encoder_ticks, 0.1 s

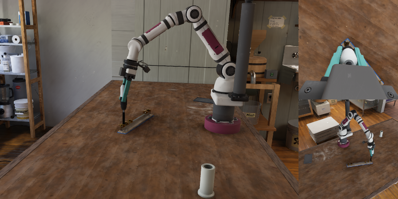R joints -12 31 94 -5 48 -31, 472 120 159, 21 13 -97, 43 -90 -3, 30. Camera 251 1308 470, 8 -96 -25, -100 -9 2
1913,2405,3113,1989,2593,1693,30

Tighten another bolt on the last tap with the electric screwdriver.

1911,2409,3115,1986,2589,1699,20
